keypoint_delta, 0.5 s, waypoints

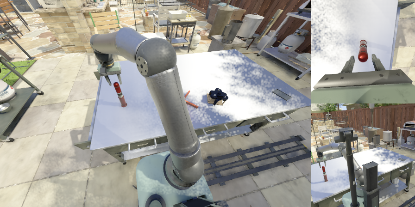R -249 424 499, 0 100 1, -98 0 -21, 52. Base. Head -13 52. Camera 652, 0 78 62, 100 0 0

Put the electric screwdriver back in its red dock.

R501483500500500499499500500
